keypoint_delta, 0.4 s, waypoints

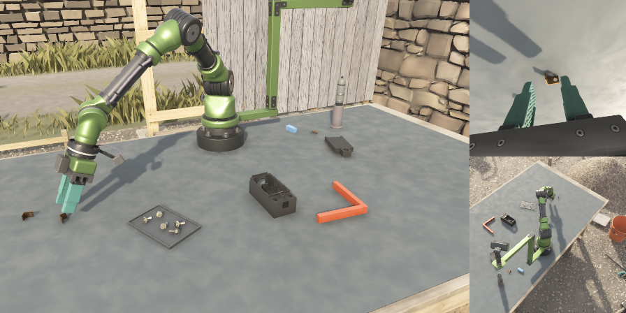R -405 453 712, -35 89 -28, 63 0 -78, 38. Camera 493, 0 43 90, 100 1 0

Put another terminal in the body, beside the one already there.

R499504500516500480485500520
